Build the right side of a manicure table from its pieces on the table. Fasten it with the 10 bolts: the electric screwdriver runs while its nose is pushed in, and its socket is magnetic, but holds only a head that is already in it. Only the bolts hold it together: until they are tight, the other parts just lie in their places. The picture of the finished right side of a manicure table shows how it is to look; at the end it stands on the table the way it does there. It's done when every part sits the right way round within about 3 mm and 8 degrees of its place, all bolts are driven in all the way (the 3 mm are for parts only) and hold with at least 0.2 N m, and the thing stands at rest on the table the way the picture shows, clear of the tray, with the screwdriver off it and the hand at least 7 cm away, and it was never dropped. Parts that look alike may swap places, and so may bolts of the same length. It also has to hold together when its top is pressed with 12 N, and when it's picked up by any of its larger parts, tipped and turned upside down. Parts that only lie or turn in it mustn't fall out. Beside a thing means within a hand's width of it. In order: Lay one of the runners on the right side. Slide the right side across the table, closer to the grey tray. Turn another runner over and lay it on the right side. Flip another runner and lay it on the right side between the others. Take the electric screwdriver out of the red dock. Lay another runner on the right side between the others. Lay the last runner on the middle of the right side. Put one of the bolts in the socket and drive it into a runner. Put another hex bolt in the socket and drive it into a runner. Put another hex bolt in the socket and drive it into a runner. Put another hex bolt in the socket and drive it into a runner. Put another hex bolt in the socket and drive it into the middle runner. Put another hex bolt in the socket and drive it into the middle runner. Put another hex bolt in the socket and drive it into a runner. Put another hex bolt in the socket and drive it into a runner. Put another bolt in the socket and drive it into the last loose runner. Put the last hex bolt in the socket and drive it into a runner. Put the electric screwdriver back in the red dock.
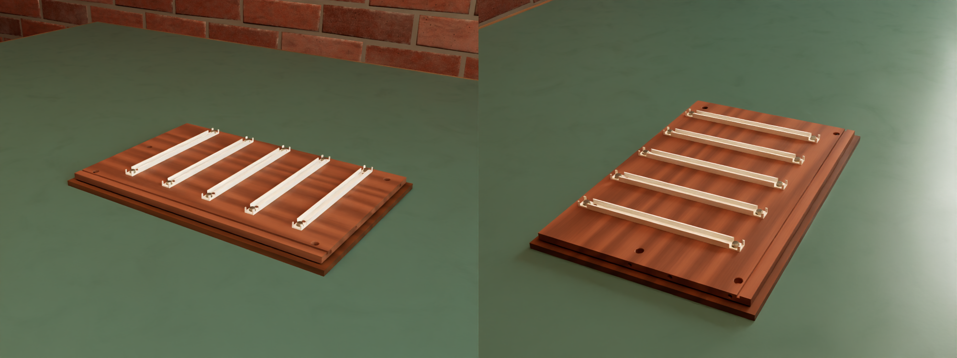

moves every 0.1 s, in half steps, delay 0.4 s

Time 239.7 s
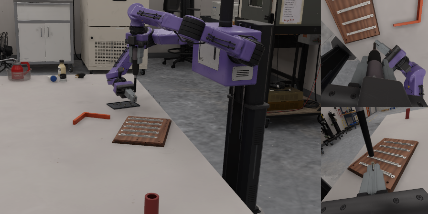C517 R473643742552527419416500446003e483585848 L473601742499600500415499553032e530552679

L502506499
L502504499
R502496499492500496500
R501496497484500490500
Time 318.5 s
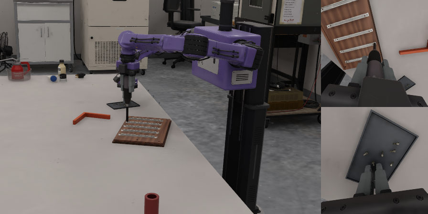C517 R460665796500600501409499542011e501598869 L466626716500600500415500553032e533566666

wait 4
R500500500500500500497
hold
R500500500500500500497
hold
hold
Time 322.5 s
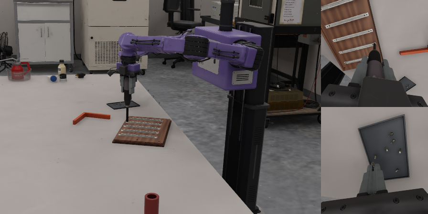C517 R463657786509599487473515595003e498597867 L466628715499600500415499553032e533567665

R511498448500612458500
R511498448502610453500
R511498448503608451500e490508487
R512498450505606448500
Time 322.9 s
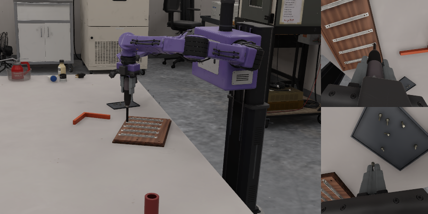C517 R466657778516596476541516590003e496599865 L466628715499600500415499553032e533567665

R512496452509606447500
R512496452512604444500e491506486
R514496452513602440500
R512498450512600438500
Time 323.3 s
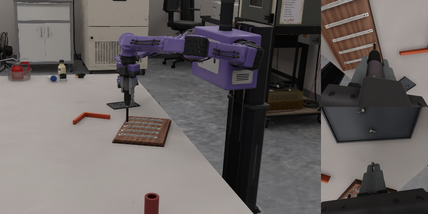C517 R468657769523591465588496547003e494600862 L466628715499600500415499553032e533567665

R510498451513598435500e491508486
R510498451516596432500
R510498451518594429500
R512498450521592426500e488508483
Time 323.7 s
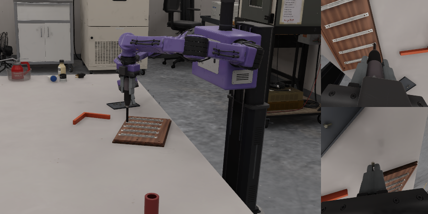C517 R471656761529585456592463488003e493601859 L466628715499600501415499553032e533567665

R514498450520590424500
R512496450522586422500
R510496451523584419500e490506480
R510496453526582416500
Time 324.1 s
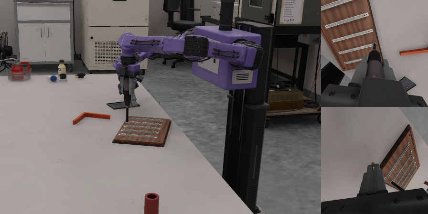C517 R473656753534577447551437441003e491602856 L466629715500600500415499553032e533567665

R510496453528578414500
R510496453529576413500e488508476
R510498453529572411500
R507504456527564418500
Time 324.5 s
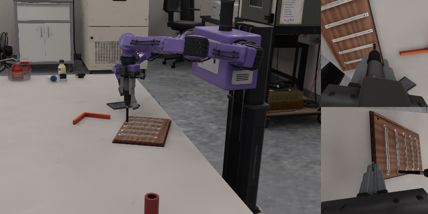C517 R474655746539570439493437423003e489602854 L466629715500600500415499553032e533567665

R507512462524552430500
R504522472517538448500
R505530482511524467500
R502528493505512482500
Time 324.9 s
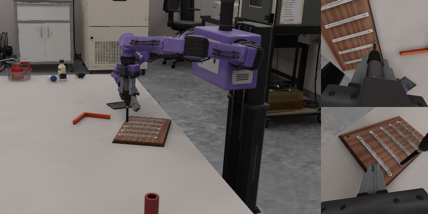C517 R477655737544559432430475433003e487604848 L466629715500600501415499553032e533567665

R501520497
R500510500501502497500
hold
hold
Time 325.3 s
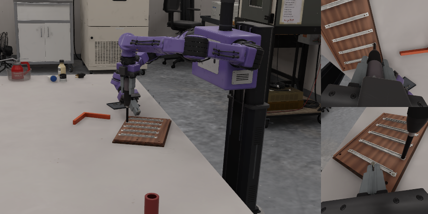C517 R478659733545553429416499446003e486605845 L466629715500600501415499553032e533567665

hold
hold
hold
hold
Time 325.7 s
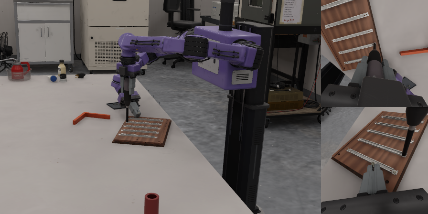C517 R478660733545553428415500447003e486606845 L466629715500600500415499553032e533567665

hold
hold
hold
hold
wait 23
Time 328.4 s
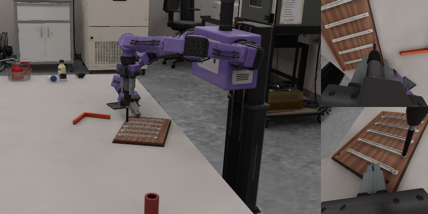C517 R478660733545553428415500447003e486606845 L466629715500600500415499553032e533567665

L499508498
L499502498499496498500
L497496499499494498500
L498492501
L498488501498496501500
L500484500
L501470504
R500500500 L505456511
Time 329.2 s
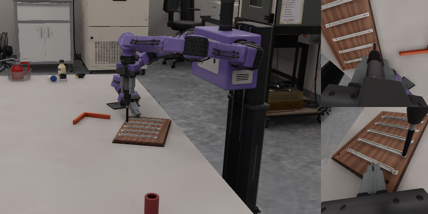C517 R478660733545553428416500446003e486606845 L466628715500600500414500551032e533567666

R498494501e503506503 L510444526
R497480505497500497500 L514432546500502500500
R494462514490500495500 L520422565
R490444528479500488500 L526412578500504500500
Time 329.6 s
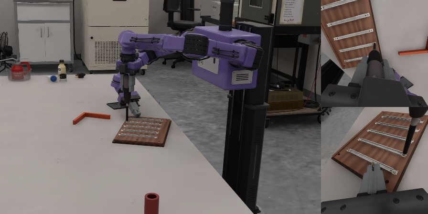C517 R478660733545553429416500446002e486606845 L466624716500600500414500550032e533564666

R487434540469500482500 L528408583500504500500
R485432545466500479500 L528408581
R485440540469500482500 L523420574500504500500
R487458527477500488500 L518438559
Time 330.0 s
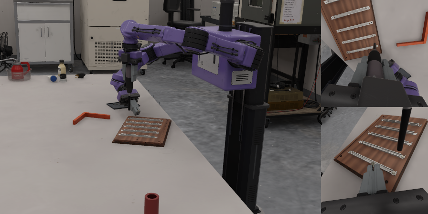C517 R476655735546549426415500447003e487606848 L469612725500600500414500551032e533558671

R494478514487498492500 L513460540
L507480521
L502494508502500499500
hold
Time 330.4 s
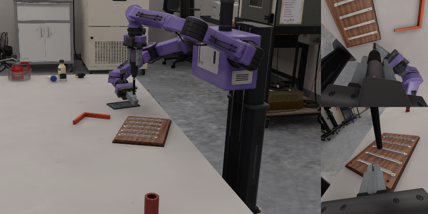C517 R474645742550531419415500447003e490606854 L473598738500600500415500553032e532551679

hold
hold
hold
hold
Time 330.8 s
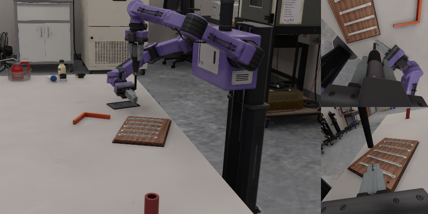C517 R474644742552527419416500446003e490606854 L473596741500600500416500554032e532550681

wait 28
L503500501
L503506501
L503514501
L503522501
L503528501
L503530503
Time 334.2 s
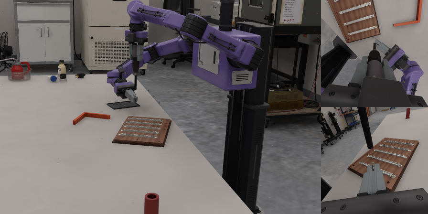C517 R474644742552527419416500446003e490606854 L473597741500600500416500554032e532550681

L503528503
L503522503
R502498499 L503516501
L500512500
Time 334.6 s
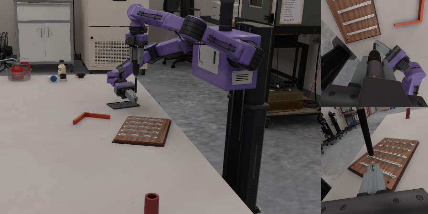C517 R474644742552527419416500446003e490606854 L474601741500600500416500554032e531552680

L500508500
L500506500
R500500500495500497500
R501498497485500492500
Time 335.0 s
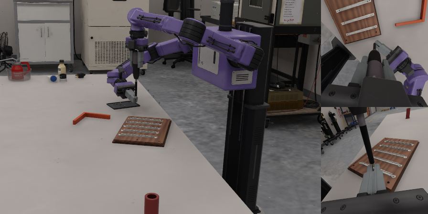C517 R474644742552528419416500446003e490606854 L474605742500600500416500554032e530554680

R503496497477500486500e510532491
R503496495472502484500 L500500500
R503496495471500482500
R503496495471500482500
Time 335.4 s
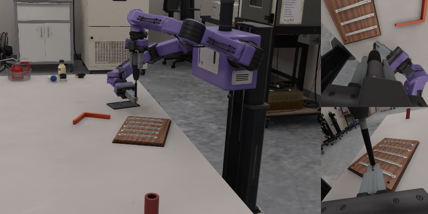C517 R474644742552525418416500446003e491607853 L474605742500600500416500554032e530554680

R503494495471500482500
R503494495471500482500
R503494497474502485500
R501496497
